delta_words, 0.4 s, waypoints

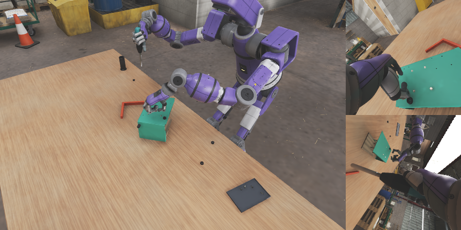R -227 491 1165, -79 34 -52, 55 0 -84, 0, tips 65 96 78, 21 36 85, 5 31 77, -12 23 56. L -88 694 832, -3 100 -1, 99 3 12, 13, tips 17 -27 106, 17 -67 108, 6 -43 74, -10 -40 66. Base. Camera 845, 0 65 76, 100 0 0

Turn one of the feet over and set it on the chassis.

R right 1 up 1 tipaway 0t499499502i500500491m500501492r500505495 L right 1 up 1 tipaway 0 open 1t500500500i500500500m500500500r500500500 B515464500
